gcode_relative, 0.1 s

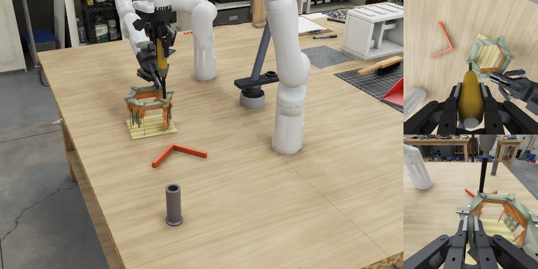R 374 -38 151, -3 91 -41, 100 3 0, 8. L 398 73 314, 0 0 -100, 29 -96 -1, 30. Camera 864 1395 827, -36 -78 -51, -91 42 0

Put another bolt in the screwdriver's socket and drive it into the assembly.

T1 G91 G1 X0.3 Y0.9 Z-0.5 A0.0 B0.0 C0.0 S9.0
T2 G91 G1 X0.0 Y0.0 Z-0.9 A0.0 B0.0 C0.0 S0.0
